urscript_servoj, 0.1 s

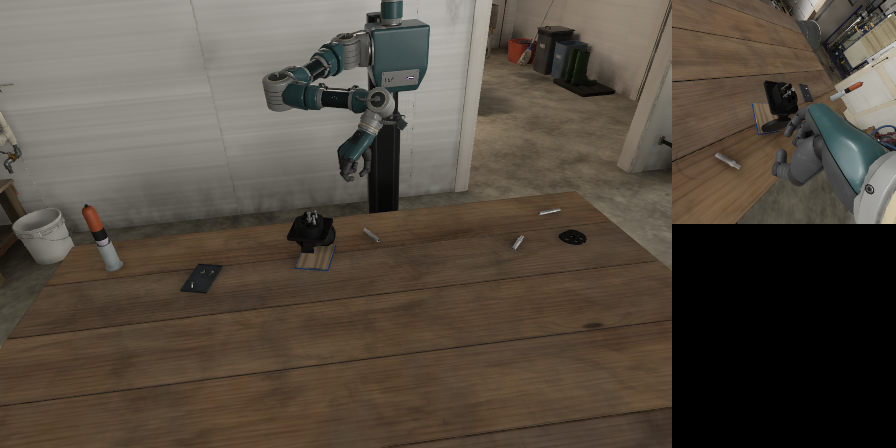R joints 79 47 -86 110 50 -108 115, 531 -210 202, -4 -2 -100, 53 -85 0, 11, tips 17 28 107, 17 66 108, 6 44 74, -10 40 66, -22 39 60. Torso joints 716. Base. Camera 1581 -350 761, -83 6 -56, 11 99 -6
servoj([1.3802, 0.8129, -1.5076, 1.9140, 0.8670, -1.8898, 2.0132])
rq_move(225)
set_thumb([0.017, 0.028, 0.107])
set_index([0.017, 0.066, 0.108])
set_middle([0.006, 0.044, 0.074])
set_ring([-0.010, 0.040, 0.066])
set_little([-0.022, 0.039, 0.060])
set_torso([0.716])
set_base([0.000, 0.000, 0.0000])

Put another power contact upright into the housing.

servoj([1.3067, 0.7813, -1.5344, 1.9076, 0.8110, -1.8680, 2.1227])
set_little([-0.021, 0.039, 0.059])
